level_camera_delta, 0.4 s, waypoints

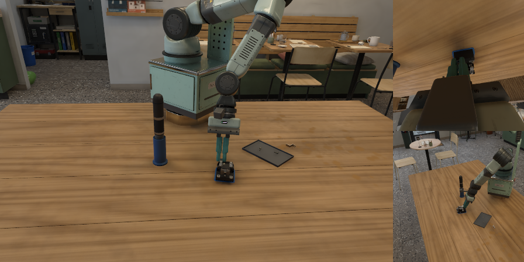R 90 468 747, -5 91 -42, 99 0 -13, 7. Camera 508, 1 45 89, 100 -3 0

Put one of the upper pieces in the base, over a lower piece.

R500500500500500500515
